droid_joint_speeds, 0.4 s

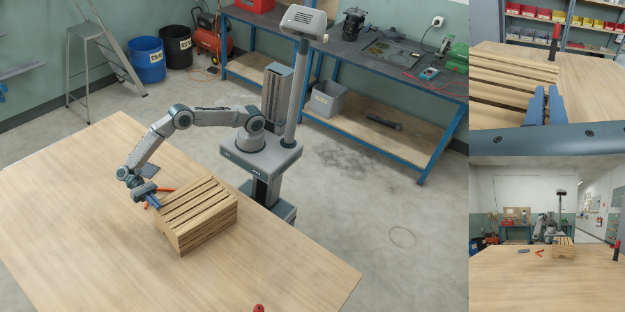R joints 25 66 11 65 64 92 35, 684 3 188, 4 99 -16, 97 0 24, 5. Torso joints 506. Base. Camera 1187 840 1351, -56 -47 -68, -66 75 2

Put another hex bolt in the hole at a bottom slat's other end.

[0.00, 0.01, 0.00, -0.01, 0.00, 0.00, 0.00, 1.00, 0.000, 0.000, 0.000, 0.000]
